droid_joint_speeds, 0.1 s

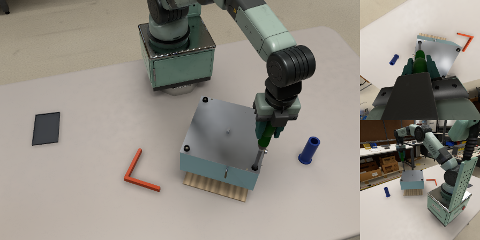R joints -12 45 -4 53 2 81 22, 603 74 376, 0 -1 -100, -22 -97 1, 34. Camera 1046 -285 1085, -60 17 -78, 27 96 0

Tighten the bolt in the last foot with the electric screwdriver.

[0.00, 0.00, 0.00, 0.03, 0.00, -0.03, 0.00, 1.00]
